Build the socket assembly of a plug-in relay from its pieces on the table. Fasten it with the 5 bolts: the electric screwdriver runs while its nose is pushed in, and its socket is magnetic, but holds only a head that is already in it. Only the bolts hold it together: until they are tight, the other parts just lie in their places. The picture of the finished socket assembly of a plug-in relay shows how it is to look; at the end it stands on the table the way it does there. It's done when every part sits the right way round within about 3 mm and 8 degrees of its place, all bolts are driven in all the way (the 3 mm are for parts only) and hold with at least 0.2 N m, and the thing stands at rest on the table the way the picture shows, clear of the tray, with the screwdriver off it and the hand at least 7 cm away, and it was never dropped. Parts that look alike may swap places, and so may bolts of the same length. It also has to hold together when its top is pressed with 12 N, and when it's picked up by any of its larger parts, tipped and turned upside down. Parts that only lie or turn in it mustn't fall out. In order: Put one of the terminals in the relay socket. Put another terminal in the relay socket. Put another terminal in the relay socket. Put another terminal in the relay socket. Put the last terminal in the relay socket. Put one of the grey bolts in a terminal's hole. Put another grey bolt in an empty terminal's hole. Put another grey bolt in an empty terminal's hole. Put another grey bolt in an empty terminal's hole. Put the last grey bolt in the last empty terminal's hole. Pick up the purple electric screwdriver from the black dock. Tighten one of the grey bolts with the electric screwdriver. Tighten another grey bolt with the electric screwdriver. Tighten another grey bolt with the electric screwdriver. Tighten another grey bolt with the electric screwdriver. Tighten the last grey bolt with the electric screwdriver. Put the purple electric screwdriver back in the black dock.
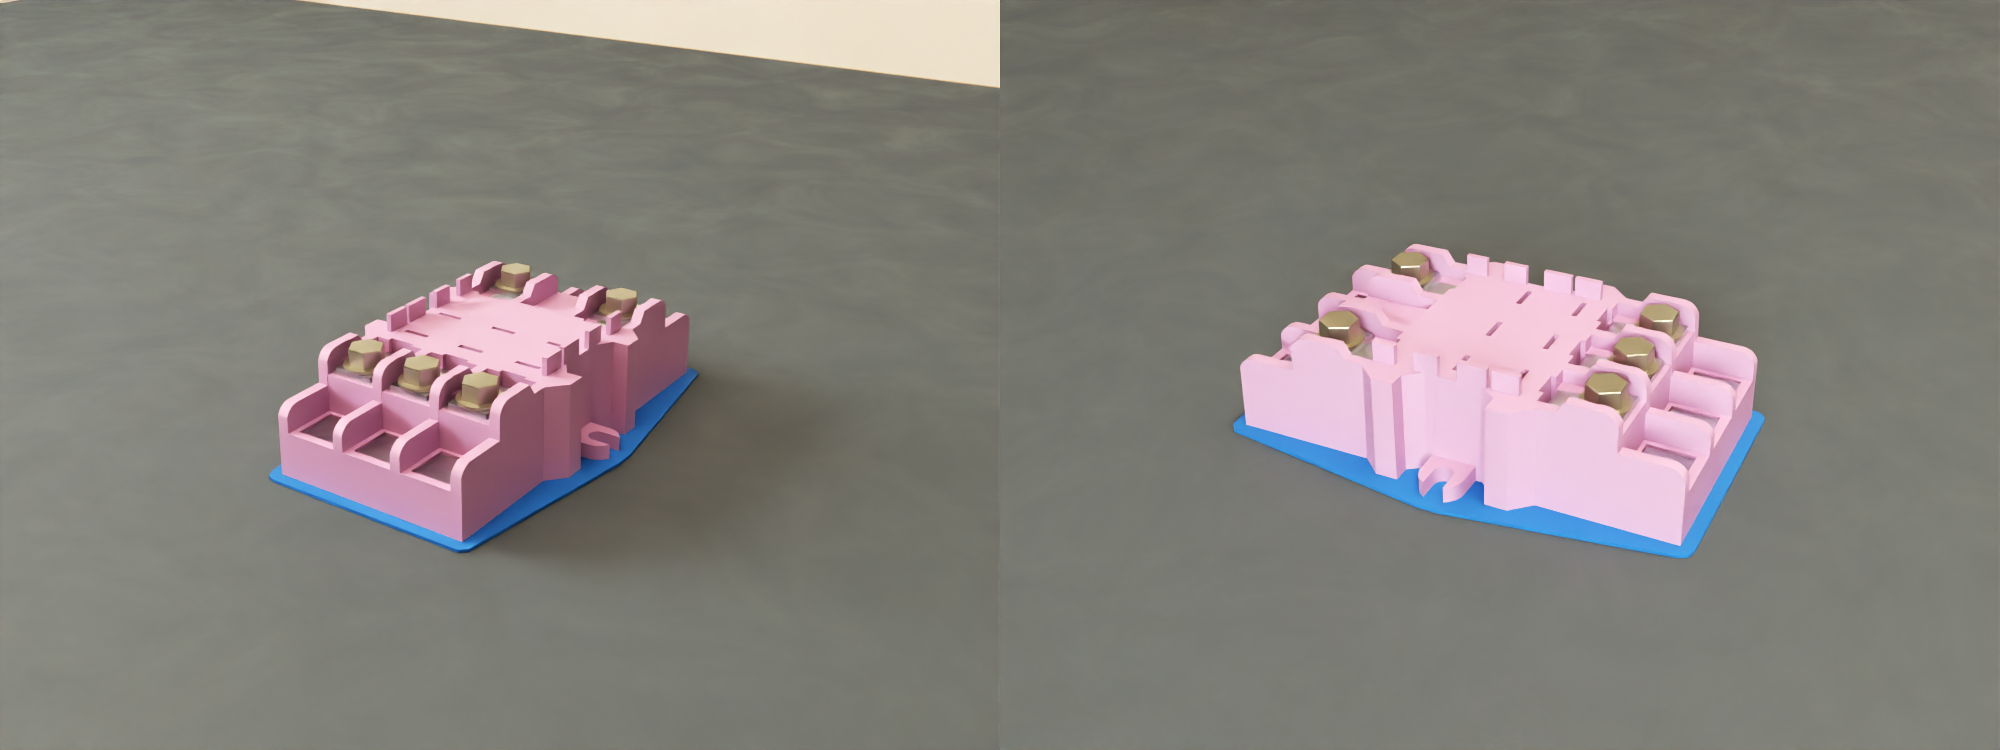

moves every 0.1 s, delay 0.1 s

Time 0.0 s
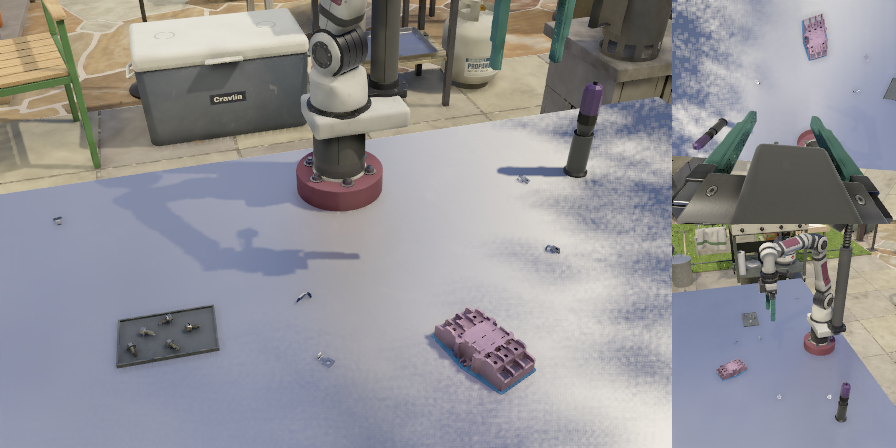C536 R565593475501600500404501474080

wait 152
R501502500
R504509500498500499500
R508517500497500499492
R513524500495500499500
R517530500494499498492
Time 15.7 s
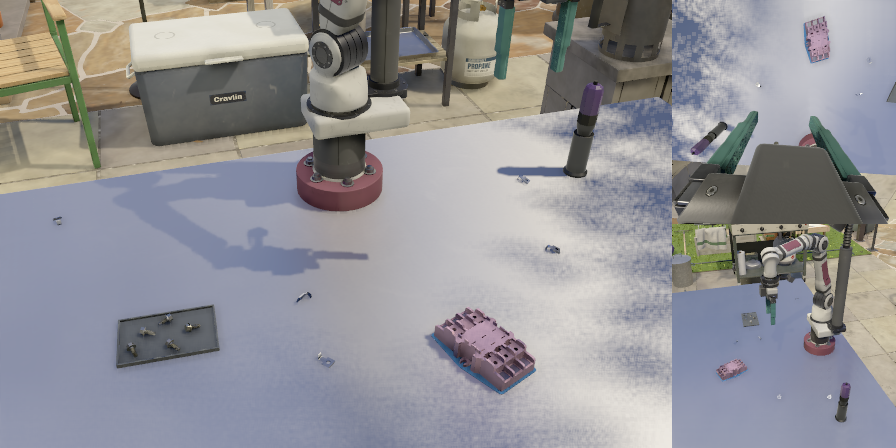C536 R568599475502600496404501474072

R519535500493499498492
R520540499492499497492
R523546499491500497492
R525552499491500497492
R525556499491499496492
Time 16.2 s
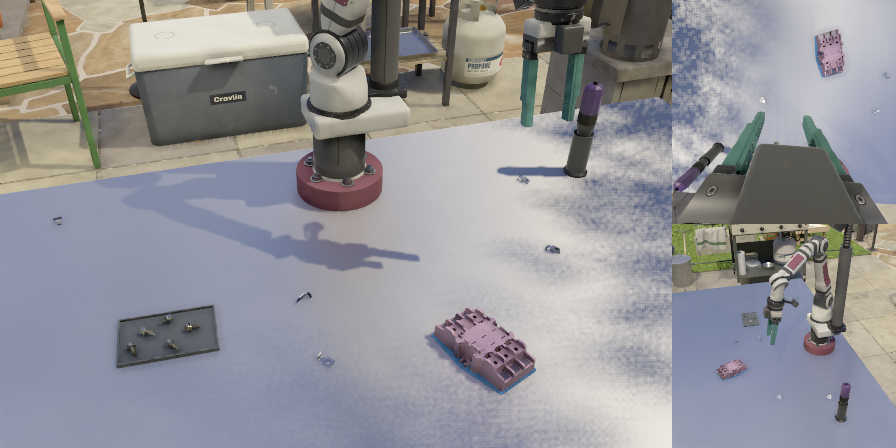C536 R579621475505598483404500473052

R524559500491499496492
R523558502491499496492
R521556504491499496492
R519554504492499497492
R518551503493499497492
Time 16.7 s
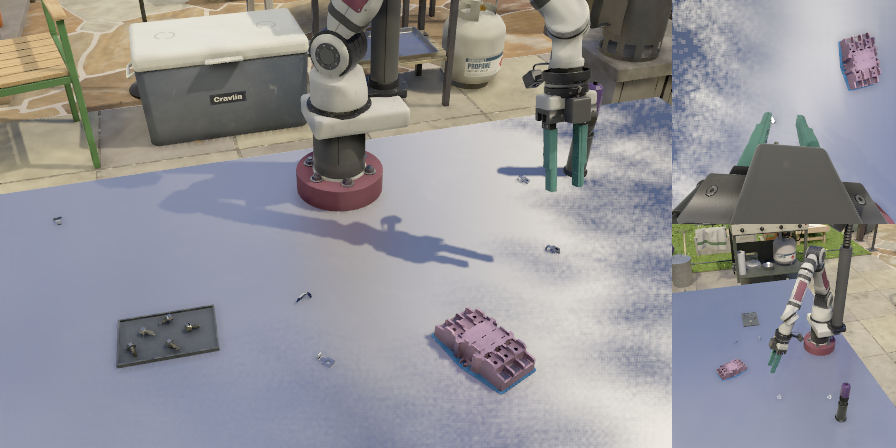C536 R589647475510595469404501471032

R515546501494499497492
R513540500494499497500
R511535500495499498500
R510531500496499498500
R507524500
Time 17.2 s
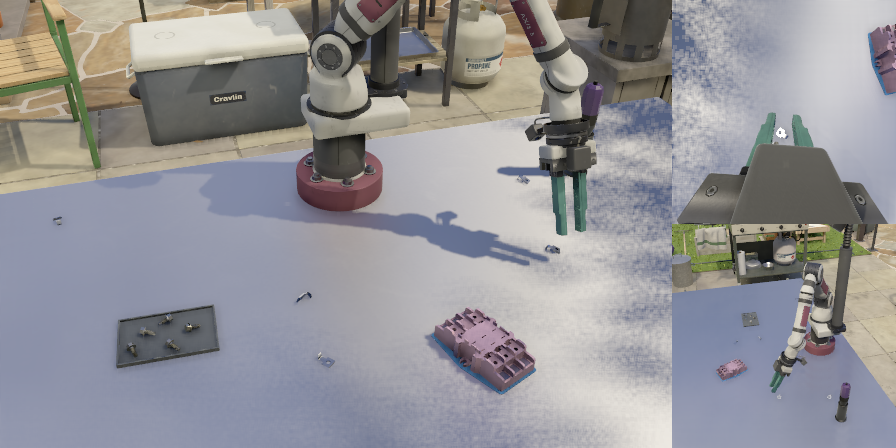C536 R596669476513591460405501470024

R504516499
R502509499499500499500
R501504499
hold
hold
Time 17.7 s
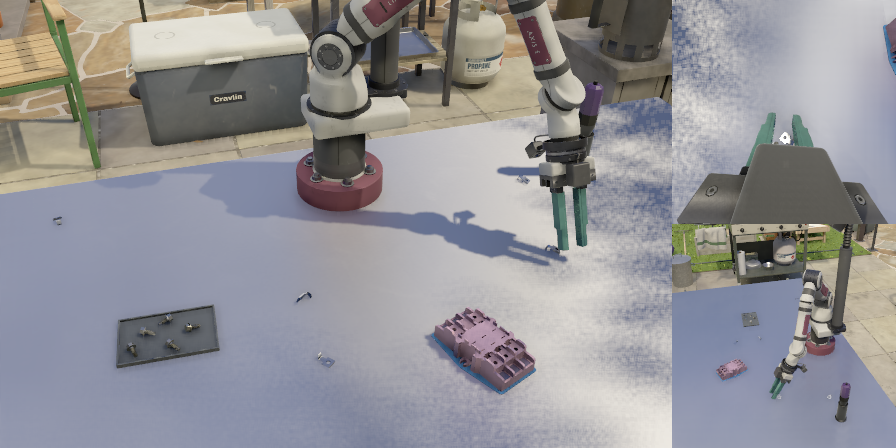C536 R598675476515590459405502470024

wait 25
R500499500
R498494501501499501500
R496486502503497503500
R494478504504494505500
R492472506506492506500
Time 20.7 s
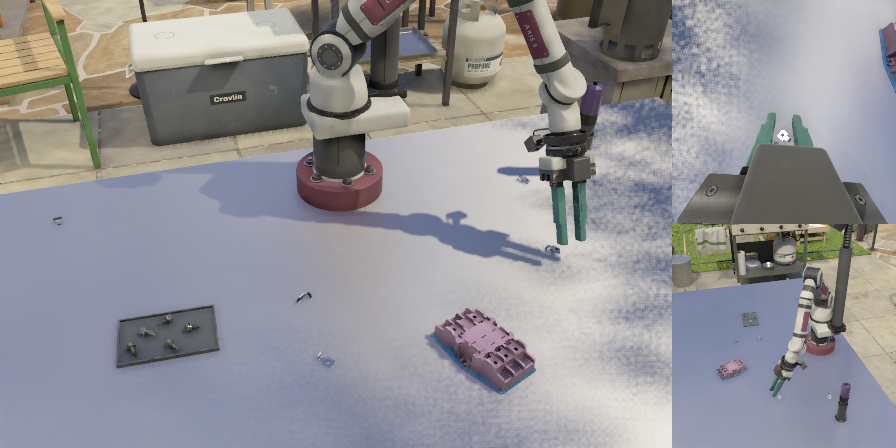C536 R596671476513591461406500467024

R489465509508490508500
R486459511510488510500
R484455513513484514500
R483453515517479519500
R487467515521473523500
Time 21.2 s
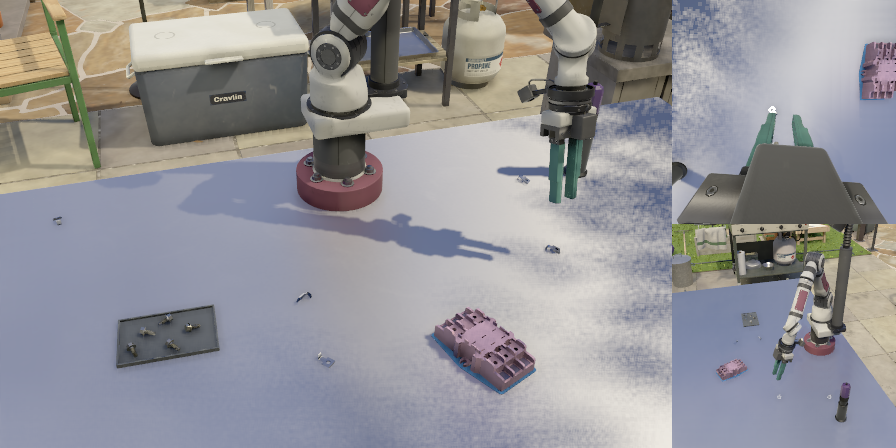C536 R589651481503598478416491446024

R493492512525469526500
R499520506525469525500
R504541501521474522500
R507550498516480517500
R508548497512485513500
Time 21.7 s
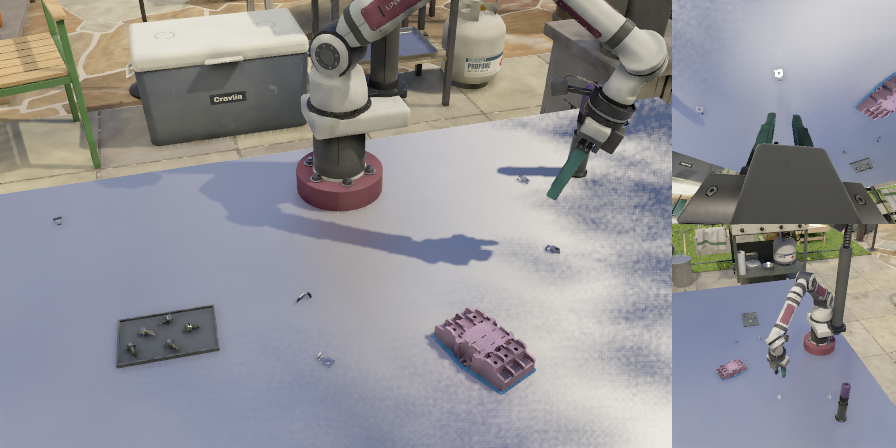C536 R588656485466594509456492410024

R508542497509488509500
R507537497507490507500
R505530497505493505500
R503523497503496503500
R502515497501498501500
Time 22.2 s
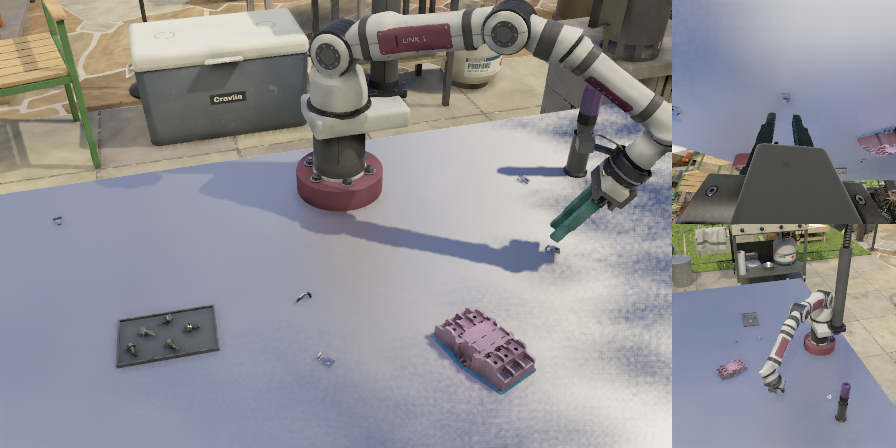C536 R591674484450585514474501404024

R502508498
R502503499
hold
hold
hold
hold
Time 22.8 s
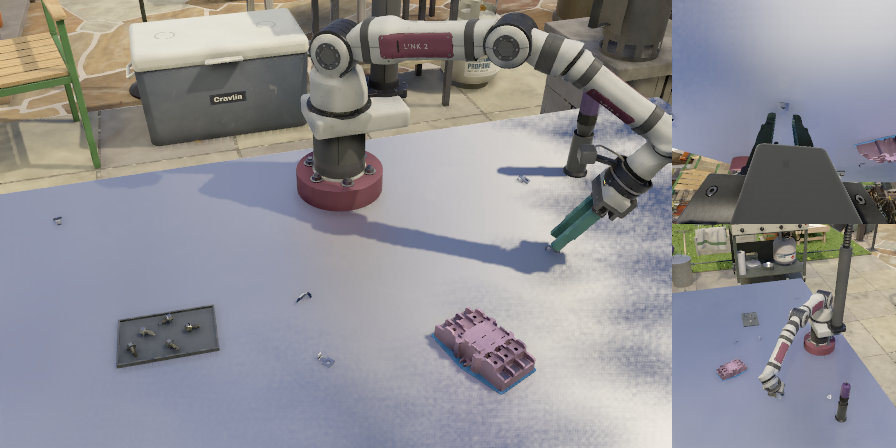C536 R592677483449585514475501403024

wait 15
R500501500500499500500
R501502500
R502504501
R502505501
R501507501500499500500
R500507500
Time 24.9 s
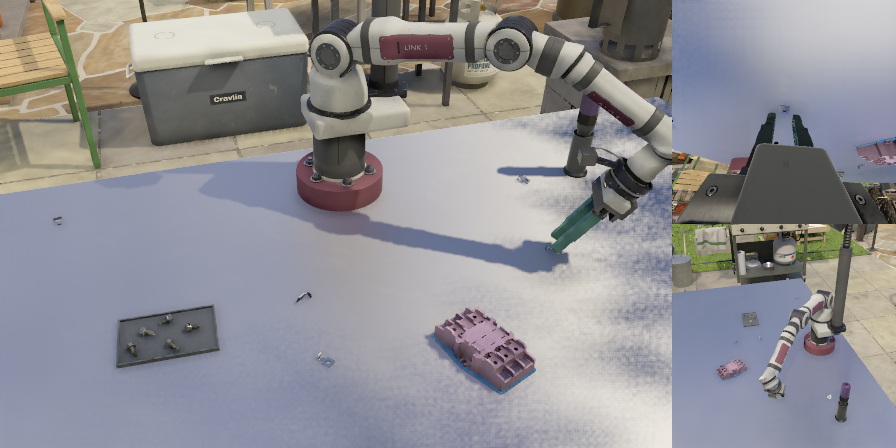C536 R592679483449585514476501403024

R500507500
R500506500
hold
hold
hold
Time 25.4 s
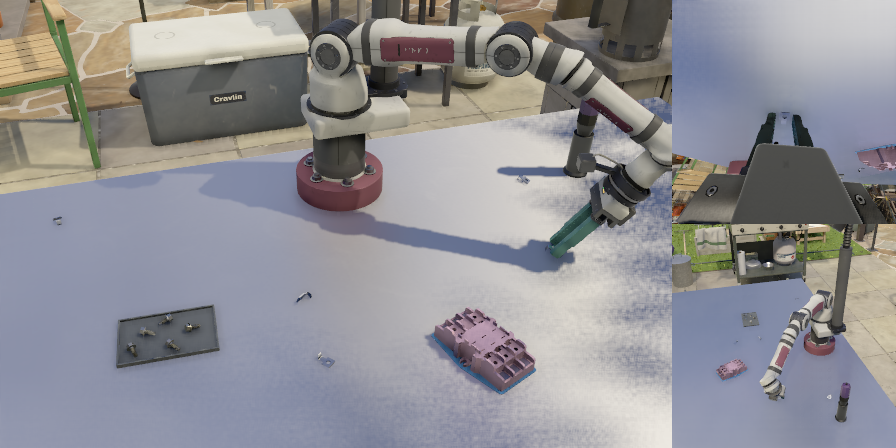C536 R592681484449585513477501403024

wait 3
R500502500500500500497
R500501500
hold
R500500499499500499497
hold
R500500499500500500497
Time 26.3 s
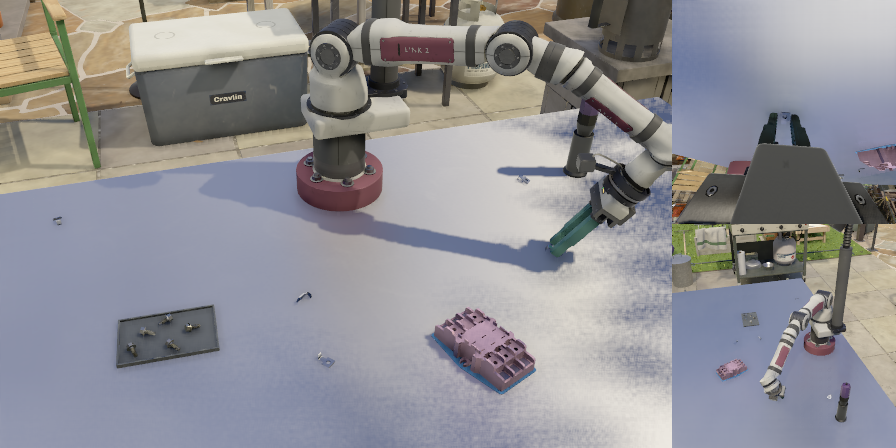C536 R592681483449585513477501403019

hold
R500500500500500500497
hold
hold
hold
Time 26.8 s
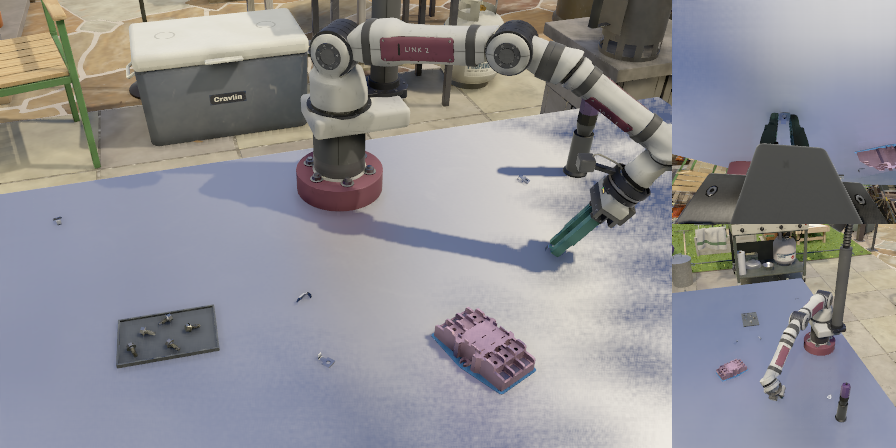C536 R592681483449585513477501403016

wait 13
R500498500
R501495499
R499490497500501500500
R496485494499502499500
R492483488498504497500
R488485480496507495500
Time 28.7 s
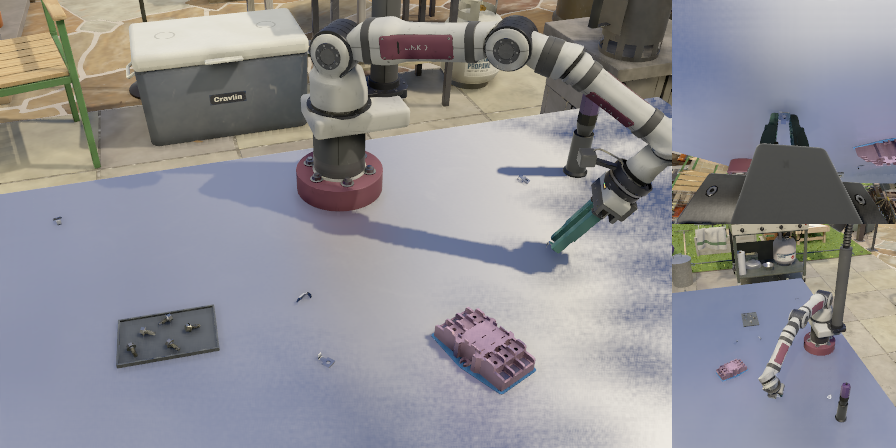C536 R592678482450586513475501403016

R483487471495509493500
R480486463494511491500
R477485456493513489500
R474485450492515488500
R472487446491517488500
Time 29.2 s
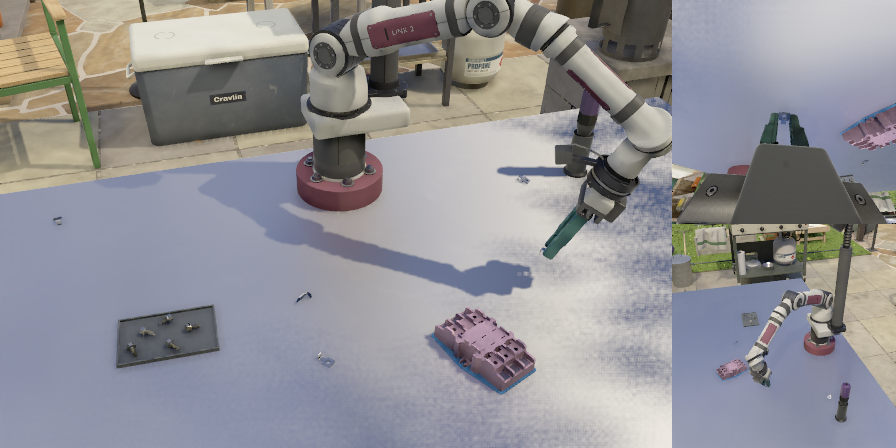C536 R583670466465593513459497409016

R471489444490517487500
R471492445490517487500
R472495447490516488500
R475497450491515489500
R479500455492513490500
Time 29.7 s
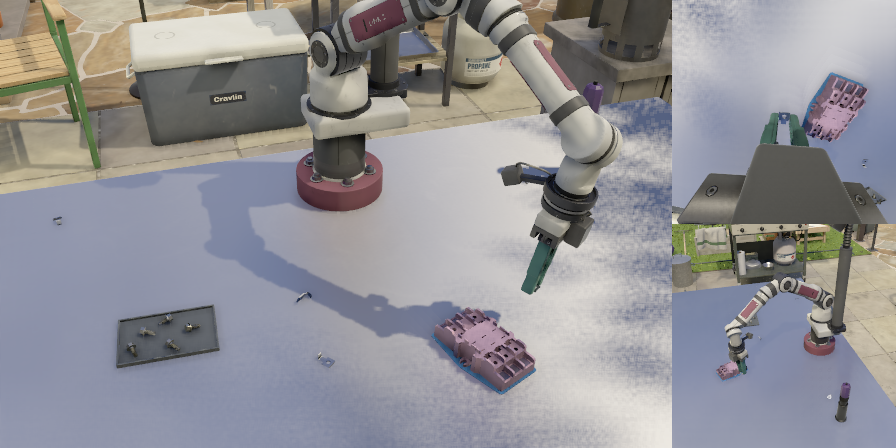C536 R569666439490599505433497426016

R483503462493512491500
R486507470494509493500
R490510479495506495500
R495512488497503497500
R498511495
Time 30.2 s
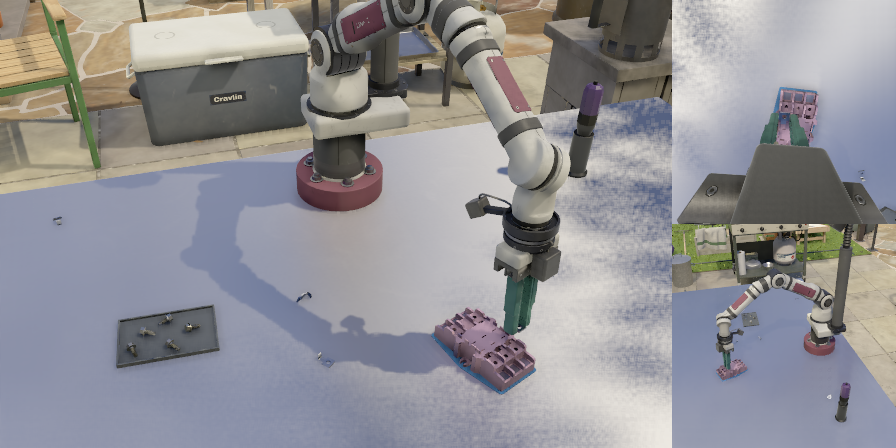C536 R560668421506600494420501440016

R500508498
R500505500
R501503500
hold
R500500500
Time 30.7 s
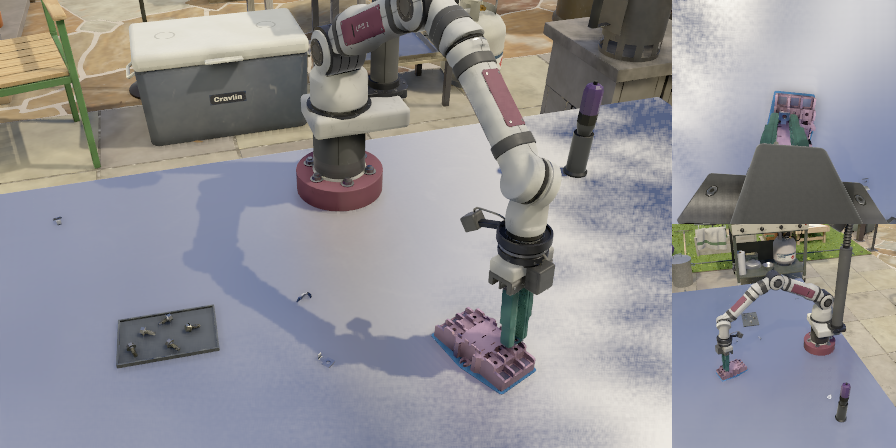C536 R560671420506600494420501440016

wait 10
R500500500500501500500
R501500501
R502501502
R502501502
R502501502
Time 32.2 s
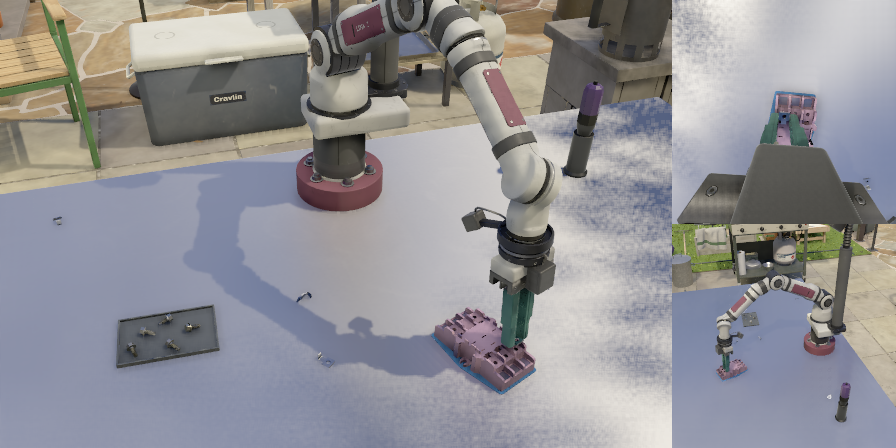C536 R561672420506600494420501441016

R501501501
hold
hold
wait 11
R499500500
hold
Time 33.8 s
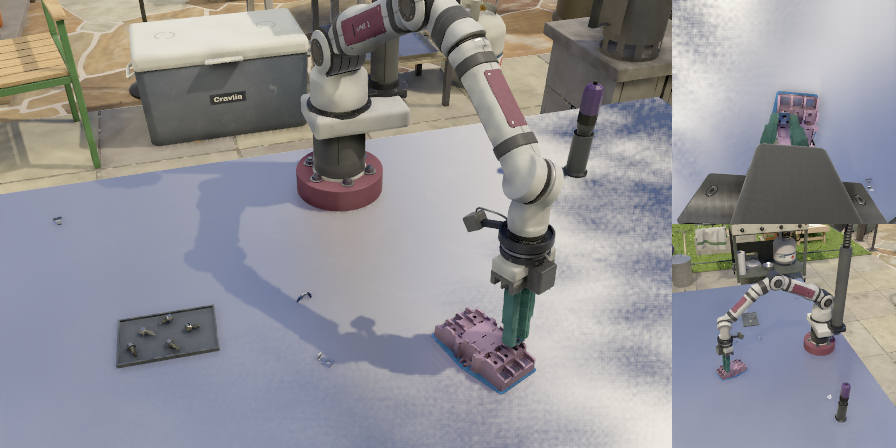C536 R561672421506600494420501441016

hold
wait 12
R500501500501500499500
R500503500501500498500
R500503500
R500503500
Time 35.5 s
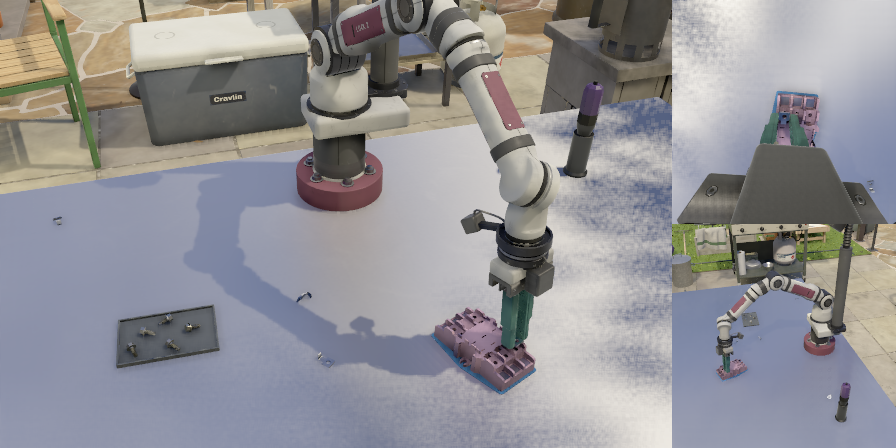C536 R561673421508600495420503441016

hold
R500501500
hold
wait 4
R500500500501500500508
hold
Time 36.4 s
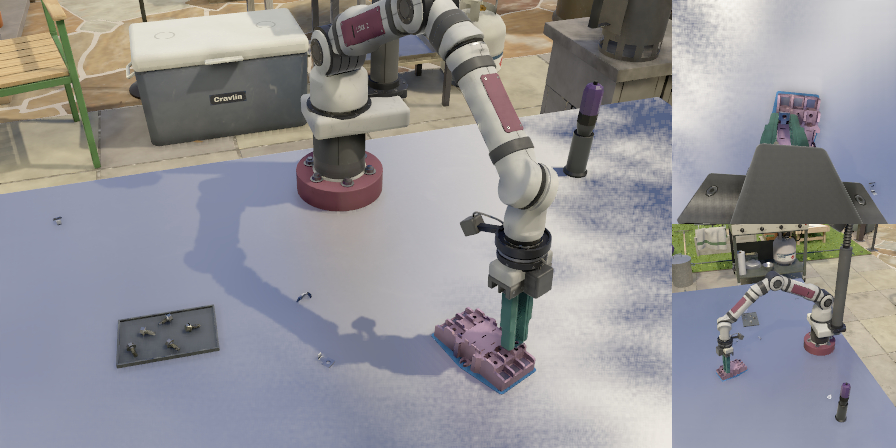C536 R561673421508600495420503441016

hold
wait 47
R500498500
R499495500
R497491500
R493487499499502500500
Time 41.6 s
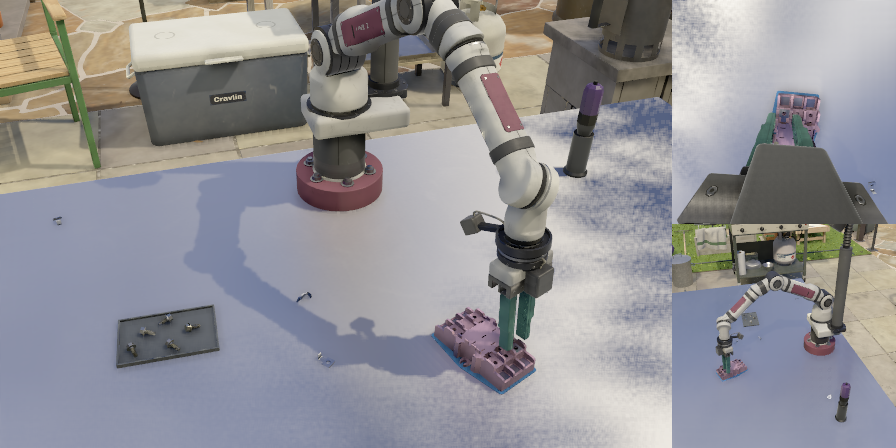C536 R561673421508600495420503441024

R485488497499505500500
R476491496498507500500
R467495495498509500500
R459497494497512500500
R453498493497514500500
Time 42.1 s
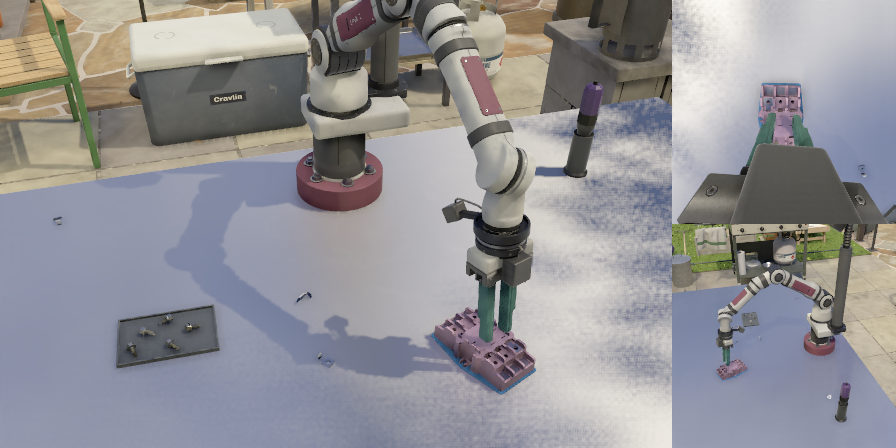C536 R549667419508599491413502450024

R449497492497515500500
R446499491497516500500
R443503491496517500500
R442506491496517500500
R442508492496517501500
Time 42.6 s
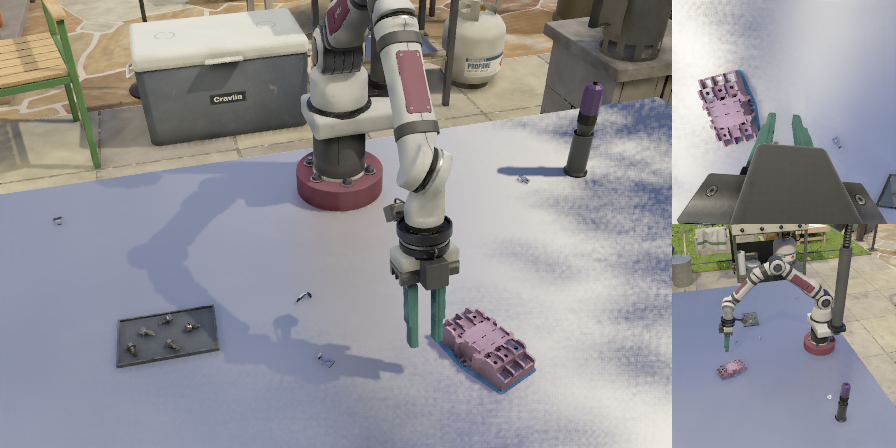C536 R523668414506598483403502475024

R447508493497516501500
R453509493497514501500
R461509493497511501500
R467509495498509501500
R476508497498507500500
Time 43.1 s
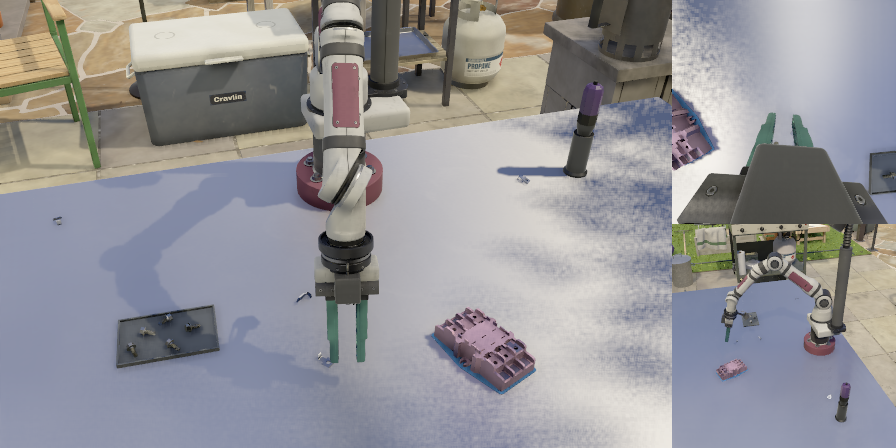C536 R500671410502597478400502498024

R485508498
R493507499499502501500
R498505500500501501500
R500503500
hold
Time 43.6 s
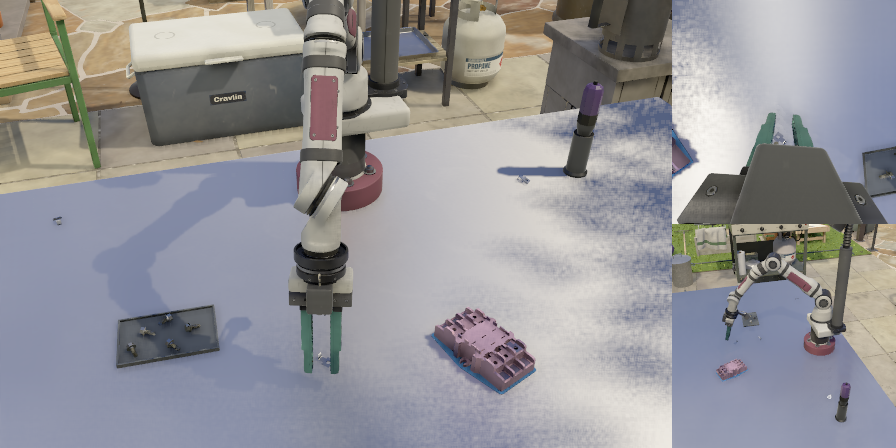C536 R493675410500597476400501505024

hold
hold
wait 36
R498498499499497500500
R493492497497489501500
R491487499497480502500
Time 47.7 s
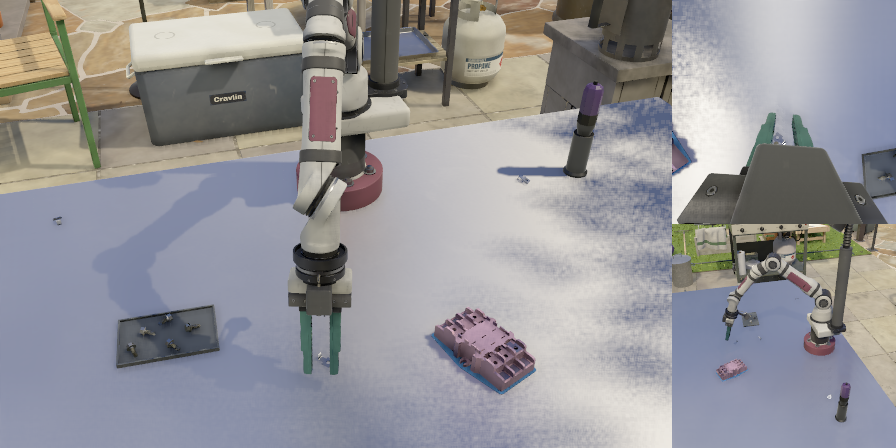C536 R492674409501597474400501498024

R493484506497472501500
R503486518498466499500
R516491532500464495500
R529499542502464490500
R537505545501466484500
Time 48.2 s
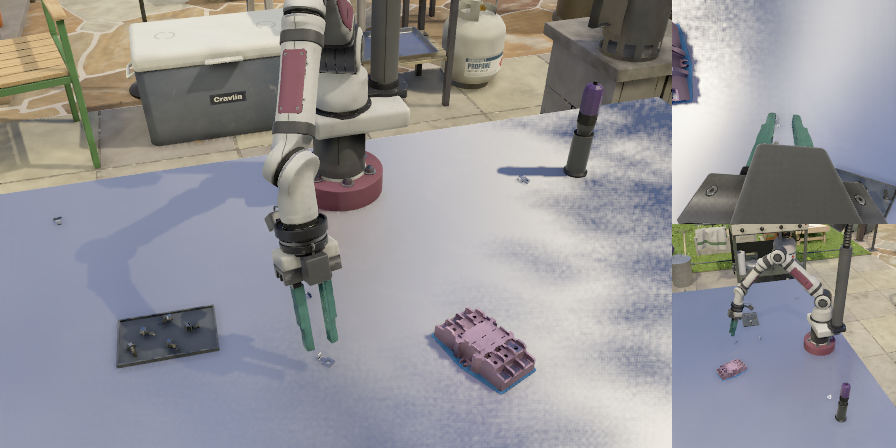C536 R494669418517596476413503450024

R531509533495471481500
R510512508486479481500
R489512488481487486500
R477510480482494493500
R477508483487499499500
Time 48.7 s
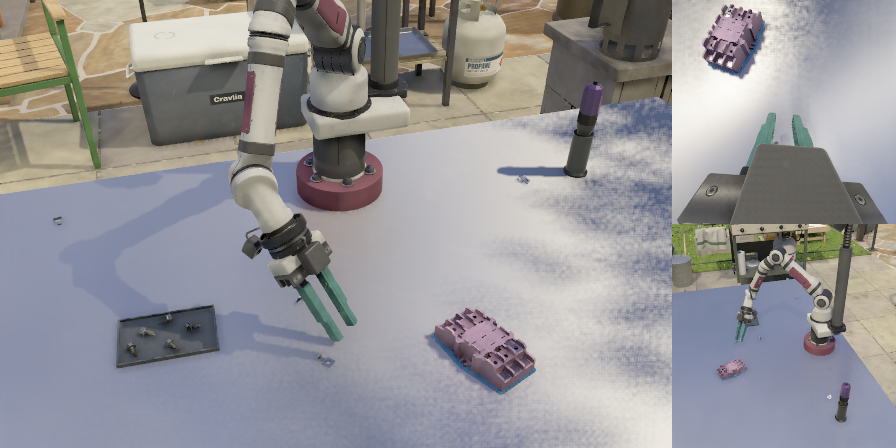C536 R500674425550582473441509419024

R482507489493501501500
R489506494496501501500
R495505497
R498504499
R500502500500500500500
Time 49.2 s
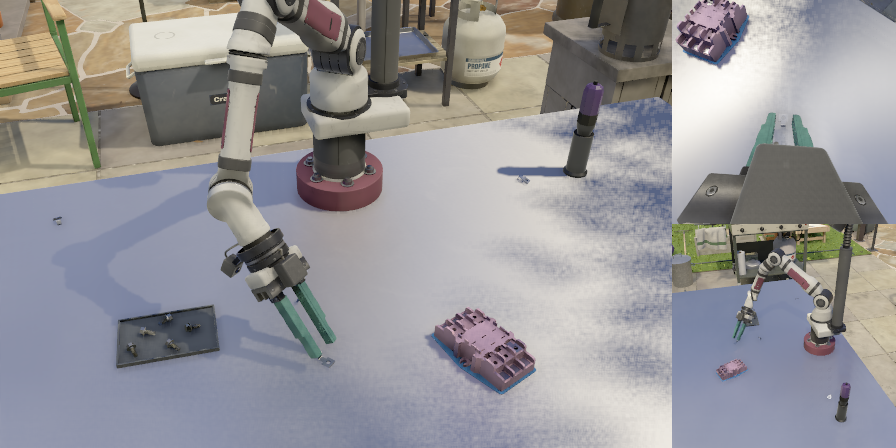C536 R493677421550579464441501419024

hold
R500500500
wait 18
R500503500
R501505500
R501506500
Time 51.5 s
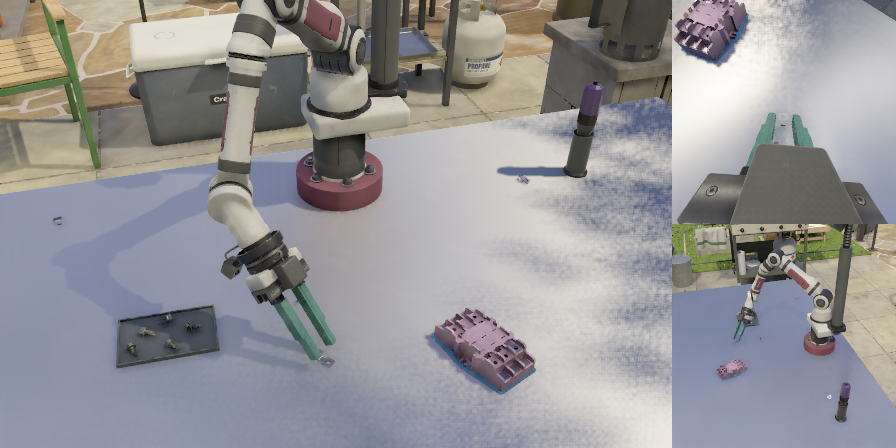C536 R493678421550579465441501419024

R500506500501500500500
R500506500
R500505500
R500504500
R500503500500500500497
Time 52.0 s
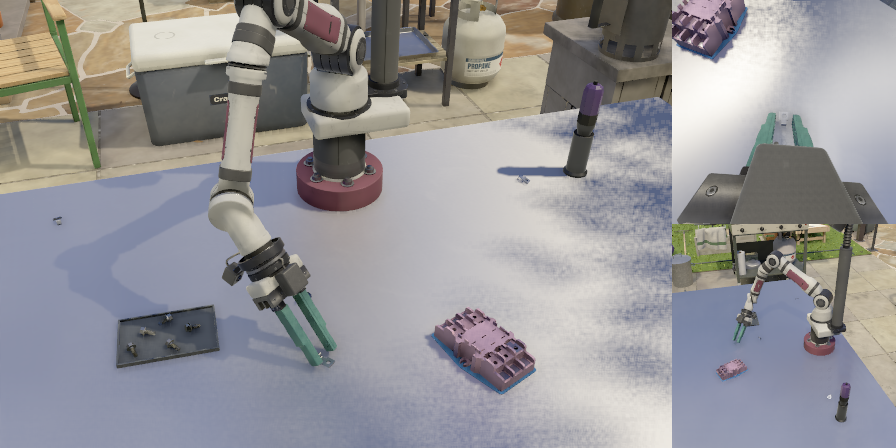C536 R494681421550579465441502419024

hold
hold
R500500500500500500497
hold
R500500500500500500497
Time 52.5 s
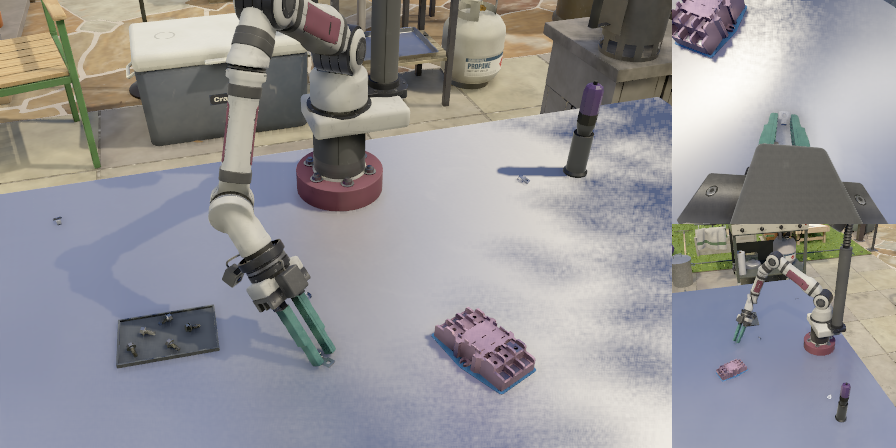C536 R494681421550579465441502419018

hold
R500500500500500500497
hold
R500500500500500500497
hold
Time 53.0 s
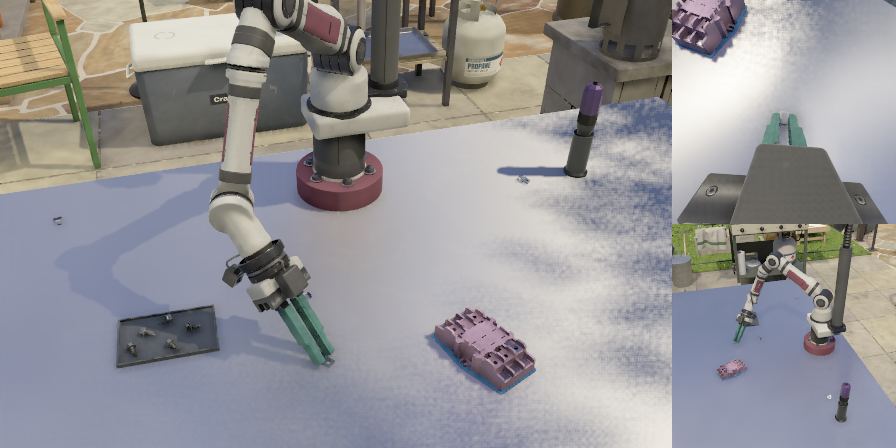C536 R494681421550579465441502419008

R500500500500500500497
hold
hold
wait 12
R500498499
R500495499
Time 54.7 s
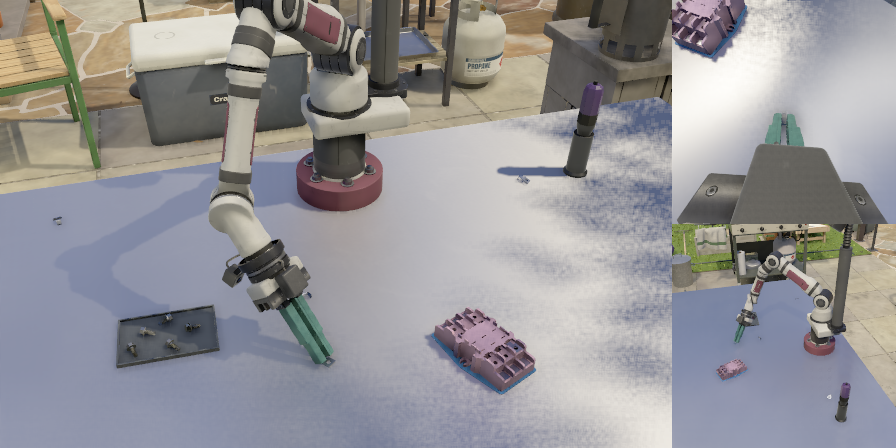C536 R494681421550579465441502419007

R500491500501501499500
R501487502503503498500
R503486504506506495500
R507490506510509492500
R510494507514512490500
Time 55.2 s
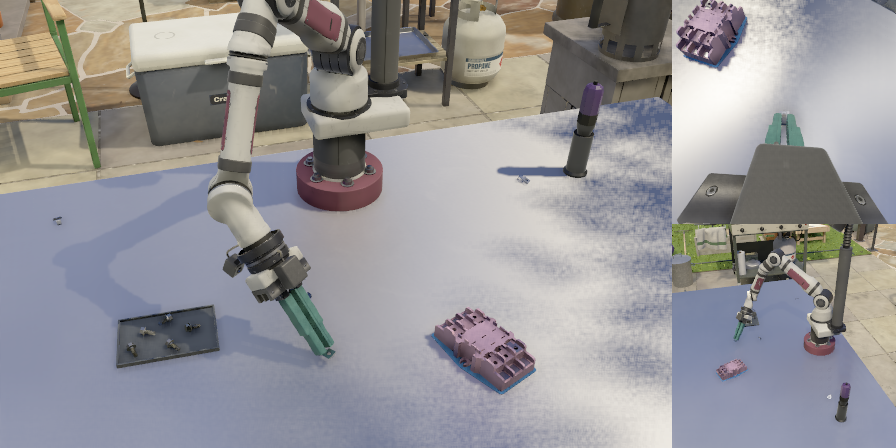C536 R494676421551579466438507422007

R513496509517516488500
R515497511521519485500
R515497513523521482500
R516497514526524480500
R518497515529526479500
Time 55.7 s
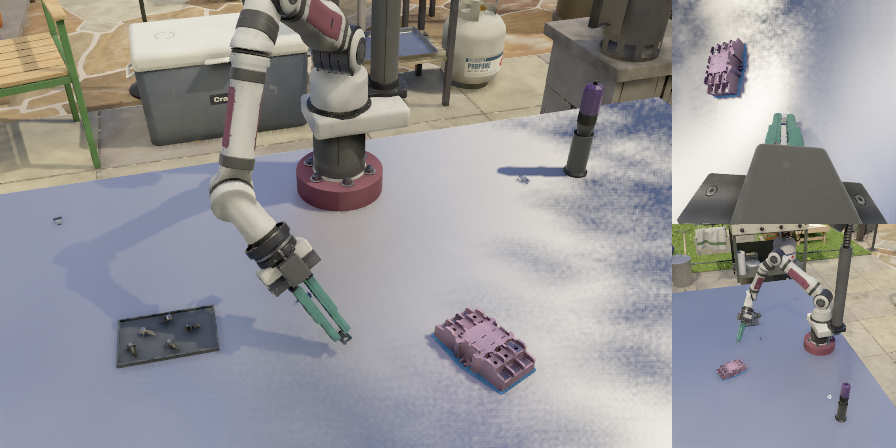C536 R501674427562575475424548456007

R521498516531528477500
R521498518532530476500
R521498519533531475500
R522498519534531475500
R522499518534531475500
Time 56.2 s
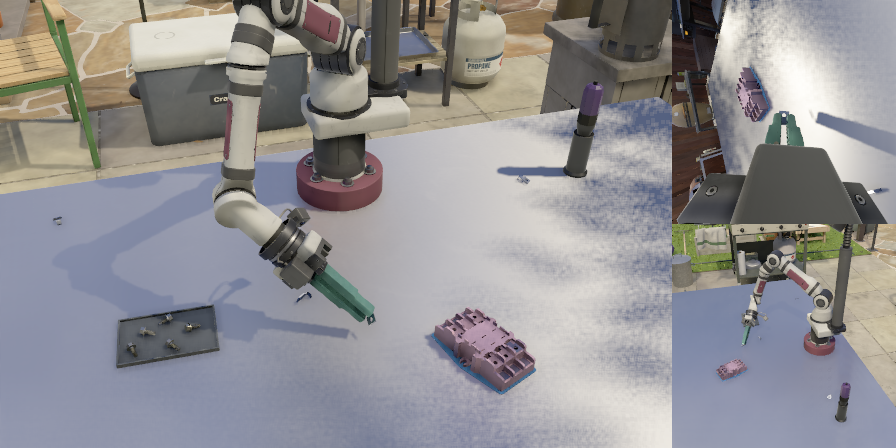C536 R512672436577559477448580531007

R521500518533531475500
R520501517532530476500
R520502516531528477500
R520502515529526478500
R518502513526524480500
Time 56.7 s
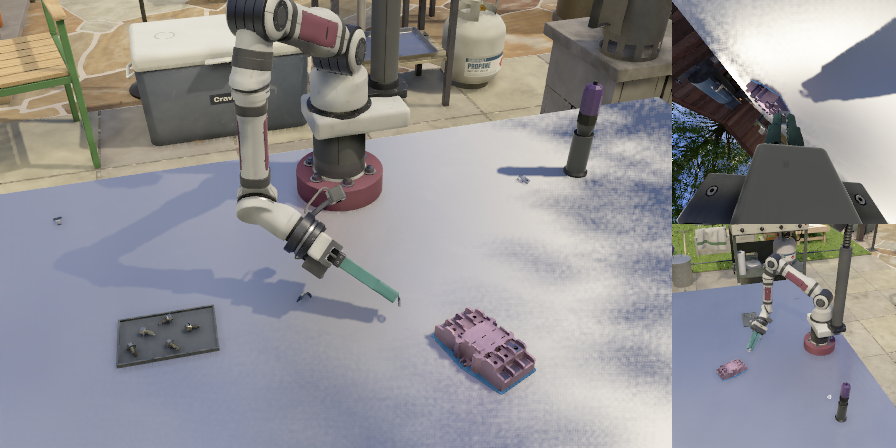C536 R521672444582544464504558581007

R516502512523522482500
R514502512521519485500
R512502511518516487500
R510504509515513489500
R508507506511510492500
